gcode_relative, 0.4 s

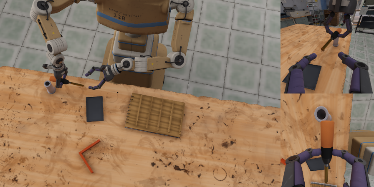R 495 -310 127, 13 -1 -99, -99 8 -13, 23, tips 0 -21 130, 0 19 130. L 472 -168 139, 41 -84 -36, -90 -43 0, 59, tips 0 39 146, 0 -37 146. Base. Camera 1127 183 1742, -37 -4 -93, -16 99 2

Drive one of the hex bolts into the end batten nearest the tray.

T1 G91 G1 X-1.2 Y-0.6 Z0.6 A0.0 B-0.5 C0.0 S8.3
T2 G91 G1 X-0.9 Y-1.5 Z0.2 A0.0 B0.0 C0.0 S60.0
M100 (base) 10.0 17.1 0.0
